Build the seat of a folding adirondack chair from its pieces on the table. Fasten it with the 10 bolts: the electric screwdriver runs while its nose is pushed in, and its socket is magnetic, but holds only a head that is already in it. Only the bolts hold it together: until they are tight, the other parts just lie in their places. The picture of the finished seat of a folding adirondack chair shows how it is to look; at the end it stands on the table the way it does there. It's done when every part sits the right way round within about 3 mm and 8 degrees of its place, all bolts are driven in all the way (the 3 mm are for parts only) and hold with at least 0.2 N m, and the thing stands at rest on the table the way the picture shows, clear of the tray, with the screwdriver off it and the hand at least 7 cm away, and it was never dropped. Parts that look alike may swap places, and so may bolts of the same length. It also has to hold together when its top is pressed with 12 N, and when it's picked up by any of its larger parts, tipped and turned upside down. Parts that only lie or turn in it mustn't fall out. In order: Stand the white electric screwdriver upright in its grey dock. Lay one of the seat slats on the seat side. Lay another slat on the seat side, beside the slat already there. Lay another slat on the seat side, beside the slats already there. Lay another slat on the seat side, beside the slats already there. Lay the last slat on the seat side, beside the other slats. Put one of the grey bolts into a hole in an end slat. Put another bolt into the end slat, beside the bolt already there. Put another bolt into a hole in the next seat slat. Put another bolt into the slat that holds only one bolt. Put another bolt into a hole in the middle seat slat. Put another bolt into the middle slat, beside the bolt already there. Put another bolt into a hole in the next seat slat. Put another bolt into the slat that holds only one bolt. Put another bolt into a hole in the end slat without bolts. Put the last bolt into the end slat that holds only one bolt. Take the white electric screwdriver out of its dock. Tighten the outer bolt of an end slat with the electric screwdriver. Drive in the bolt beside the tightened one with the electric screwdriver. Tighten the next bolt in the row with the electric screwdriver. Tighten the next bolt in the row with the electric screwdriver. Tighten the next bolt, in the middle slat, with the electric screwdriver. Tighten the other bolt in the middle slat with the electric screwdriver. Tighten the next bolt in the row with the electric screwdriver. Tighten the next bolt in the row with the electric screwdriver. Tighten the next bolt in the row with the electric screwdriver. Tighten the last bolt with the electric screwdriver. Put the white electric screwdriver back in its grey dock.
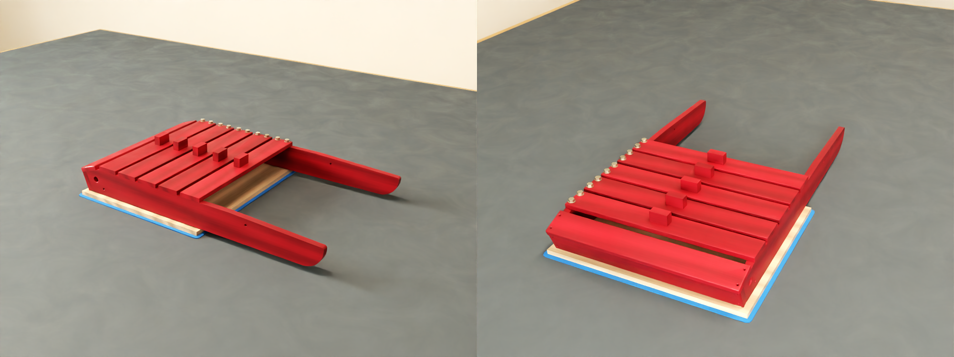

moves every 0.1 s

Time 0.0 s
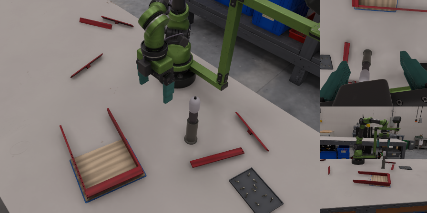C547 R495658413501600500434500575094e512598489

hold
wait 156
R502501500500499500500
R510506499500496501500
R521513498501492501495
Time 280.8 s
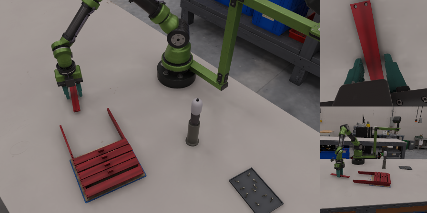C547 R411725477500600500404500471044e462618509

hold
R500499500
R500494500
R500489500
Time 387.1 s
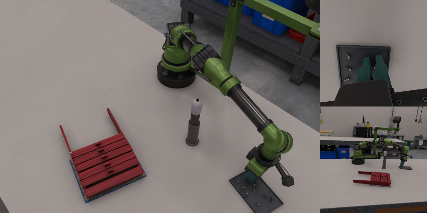C547 R572725381492599511575499567011e534649437

R500504501
hold
hold
R501501500500500500489
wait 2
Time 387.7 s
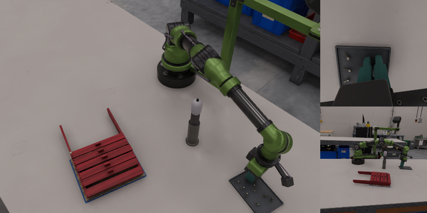C547 R572726381492599510575499566006e534650437

hold
hold
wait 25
R499493500
R497482500
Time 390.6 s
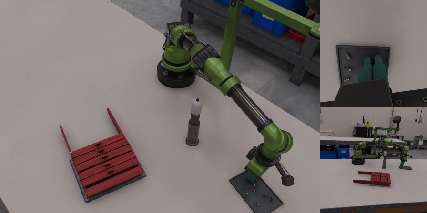C547 R571724381492599510575499567006e534649437

R486477500501496500500
R469482501502489499500
R455487501503485498500e464481502
R449490501503483498500
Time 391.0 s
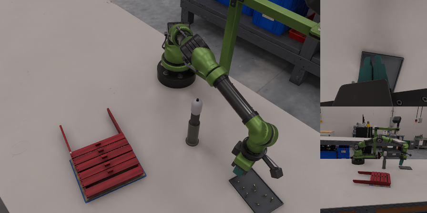C547 R557716381492599512562496578006e525641439

R447492502503483498500
R446492503502484498500
R446492502502484498500
R448493501502484497500
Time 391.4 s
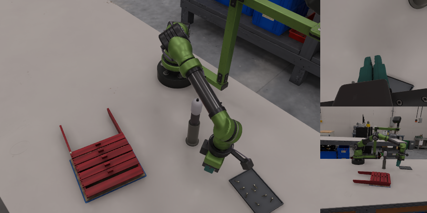C547 R534713382493599512541492591006e509634443

R449493500501484497500
R448492501501485498500e469494511
R448492501500485498500
R448492501500485498500
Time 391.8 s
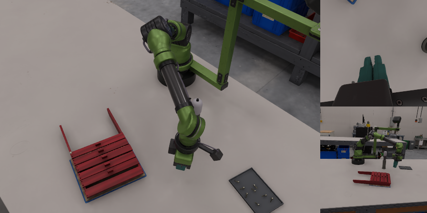C547 R511710383494599511519490598006e496631447

R449493502500485498500
R450494502499486498500
R450495502498486498500
R449495501498486499500
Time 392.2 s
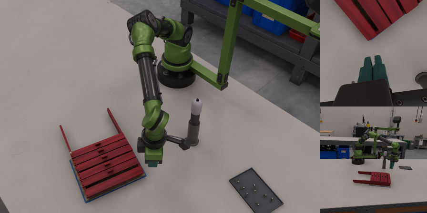C547 R489707384495600508497492600006e486629453

R448496501498486500500
R449497502497486500500
R448498503497486501500e477504513
R447498502497487501500
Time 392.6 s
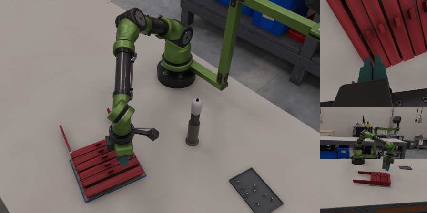C547 R467706385494600502476496597006e477630458

R445499501497487502500
R446500501496487503500
R451502501496488504500
R458505501497489504500
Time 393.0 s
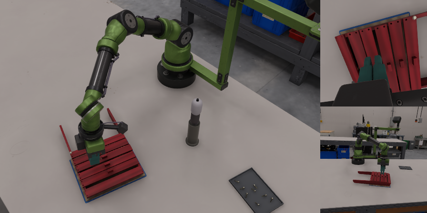C547 R445706385490599495459500591006e470633462

R471511500499493503500
R487517500499497501500
R497515500
R500507500
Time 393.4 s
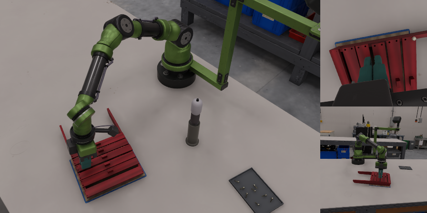C547 R439712385489599494455501589006e466637462

hold
hold
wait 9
R499500503
R497500511
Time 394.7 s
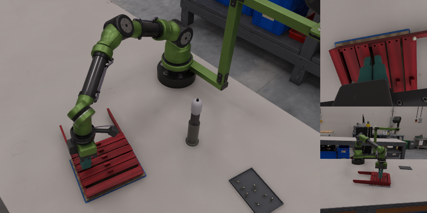C547 R439712386489599494455501589006e466637462

R493500519
R489501524e490491520
R489503524
R490504518
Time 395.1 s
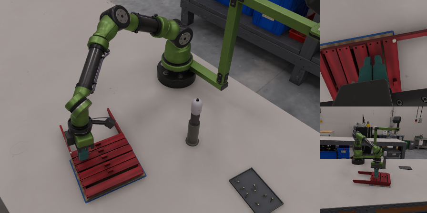C547 R435713395489599493455501589006e463633470

R493506512501500500500
R496507506
R499506502500500500514
R500503500500500500508
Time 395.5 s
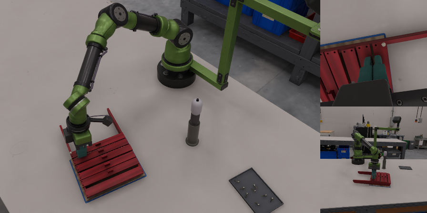C547 R433715398489599494455500589006e461633472

R500501500
hold
hold
hold
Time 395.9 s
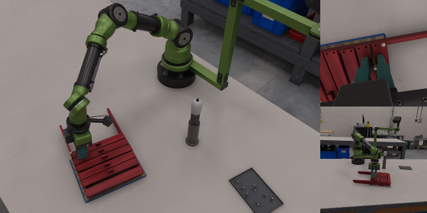C547 R433715398489599494455500589014e461633472

R501499500500499500500
R501494500500497500500
R500491499500491500500
R500493499500481500500
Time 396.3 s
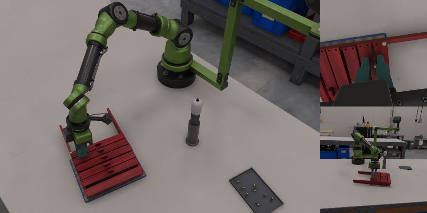C547 R433713398489599493449500586014e462632472

R501497499500471500500
R503499499500464500500e491504509
R504500498500461500500
R504501499500460500500
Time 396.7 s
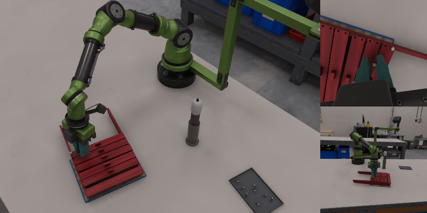C547 R434713398494599489414500551014e459633476

R505500499500460500500
R505500499500460500500
R504500500500461500500e492510503
R503500500500463500500
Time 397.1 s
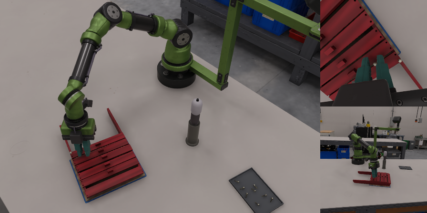C547 R436712397501599487400500494014e456636478

R503500499500467500500
R502500499500474500500
R502500500500483500500
R501500500500492500500
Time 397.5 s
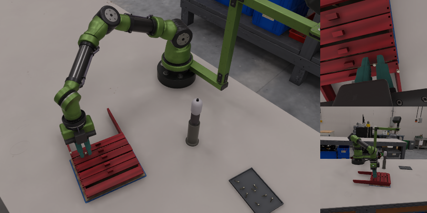C547 R437712397506599488410500456014e455639477

hold
R500500500
hold
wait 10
R500502501
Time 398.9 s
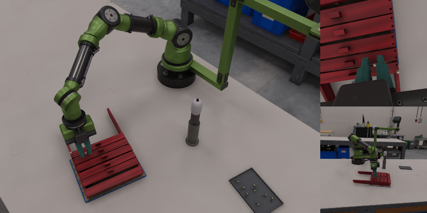C547 R437712397507599488411500455014e455639477

R499505502
R499506502
R499506501
R499505501
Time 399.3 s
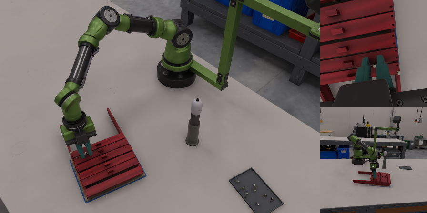C547 R437715398507599488411500455014e454639477

R500503501
R501502501
hold
hold
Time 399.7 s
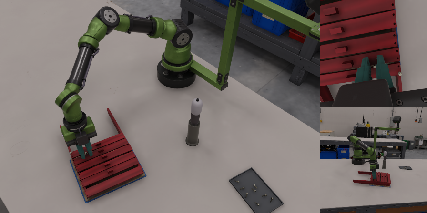C547 R437716398507599488411500455014e454640477

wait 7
R500500500500500500486
hold
hold
hold
hold
hold
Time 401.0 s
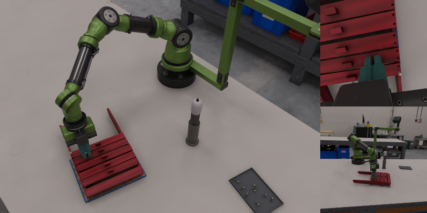C547 R437716398507599488411500455005e454640477

hold
R500497499
R500494499
R500491500
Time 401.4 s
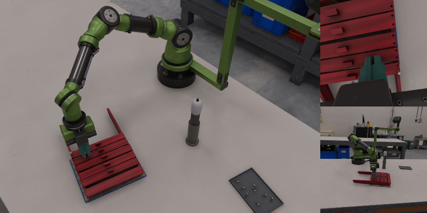C547 R437714398507599488411500455005e454639477

R500490501
R499490501
R499492501
R493494499
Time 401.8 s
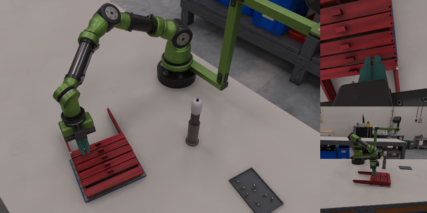C547 R437710398507599488411500455005e455637478

R485497497
R480499496
R481500496
R486502497
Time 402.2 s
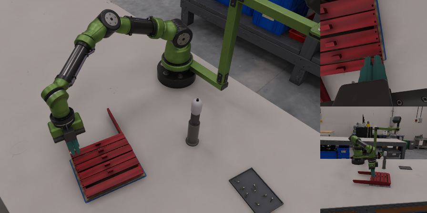C547 R429709397507599488411501455005e455641475

R492505498
R497504499
hold
hold
hold
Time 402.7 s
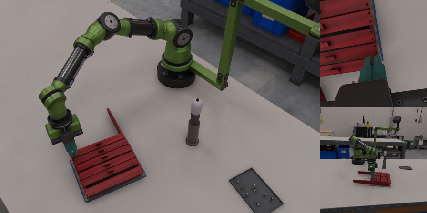C547 R428711396507599488411500455005e455642474

R500500500
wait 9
R499500499
R497501497
R496502496
R497502497
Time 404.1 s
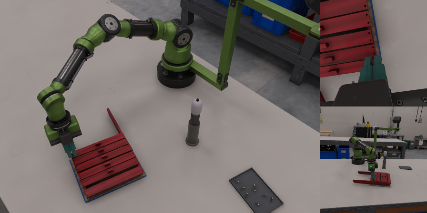C547 R427711395507599488411501455005e455644472

hold
R499501500
R500502500
R500502500
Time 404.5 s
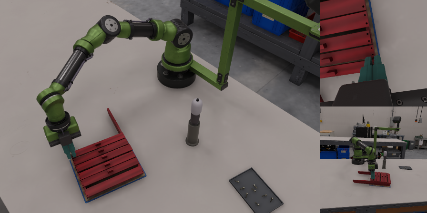C547 R426712395507599488411500455005e455644472

R500502500
hold
R501501499
R501501500
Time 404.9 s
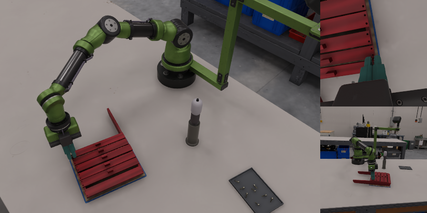C547 R426713395507599488411500455005e455644472

hold
hold
R500500500
hold
R500501500
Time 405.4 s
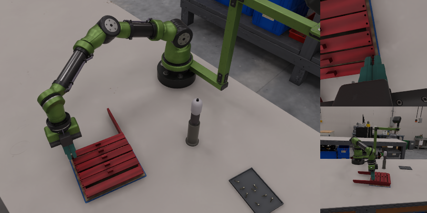C547 R426713395507599488411500455005e455644472

hold
R500501500
R500501500
R500502500
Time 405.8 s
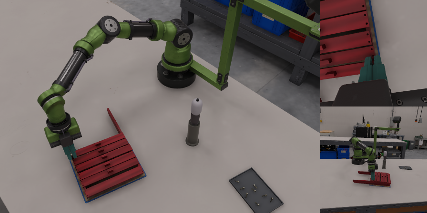C547 R426713395507599488411500455005e455645472

R500502500e497504502
R500502500
R501502500
R500502500
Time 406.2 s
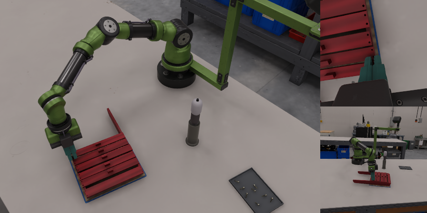C547 R427714395507599488411500455005e454646472

R500502500
hold
hold
hold
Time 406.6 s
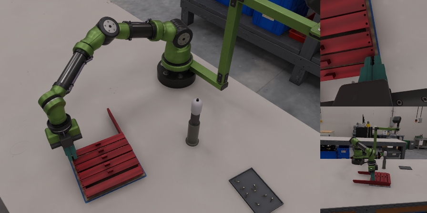C547 R426714395506599488411500455005e454646472

hold
R500500499
R501500499
hold
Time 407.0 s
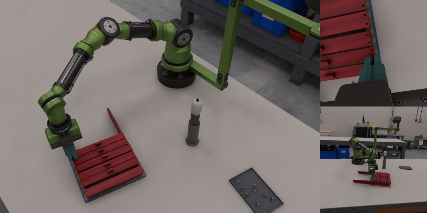C547 R427714395506599488411500455005e454646472

R501501500
hold
hold
R500501501
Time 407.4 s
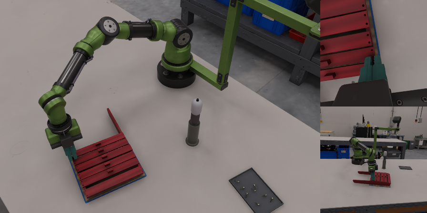C547 R427714395506599488411500455005e454646472

hold
hold
hold
R499501500
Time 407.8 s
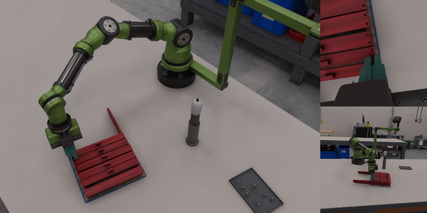C547 R427714395507599488411500455005e454646472

hold
R500501499
hold
R501501499
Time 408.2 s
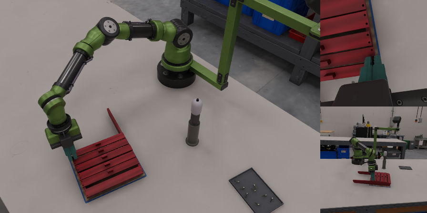C547 R427715395507599488411501455005e454646472

hold
hold
hold
hold
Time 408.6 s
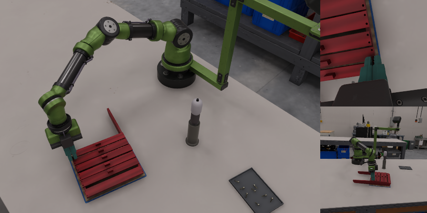C547 R427715395506599488411500455005e454646472

hold
hold
hold
hold
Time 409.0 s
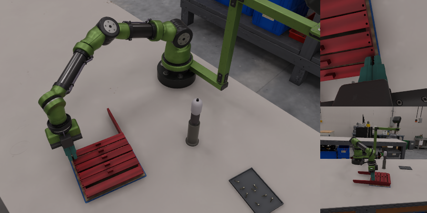C547 R427715395506599488411500455005e454646472

hold
hold
hold
hold
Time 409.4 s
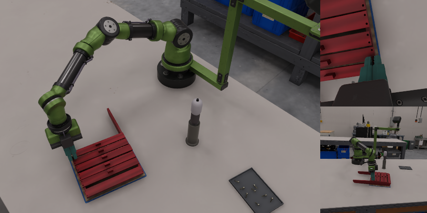C547 R427715395506599488411500455005e454646472

hold
hold
hold
hold
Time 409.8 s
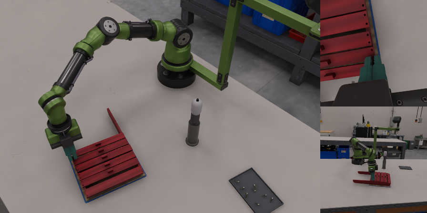C547 R427715395506599488411500455005e454646472

hold
hold
hold
hold
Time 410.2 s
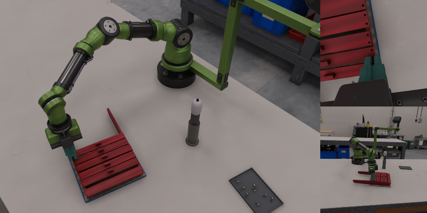C547 R427715395506599488411500455005e454646472

hold
hold
hold
hold
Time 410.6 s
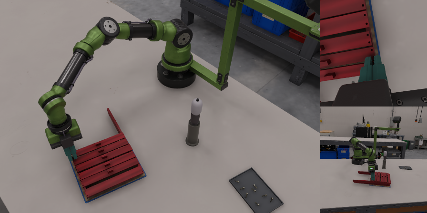C547 R427715395506599488411500455005e454646472

hold
hold
hold
hold
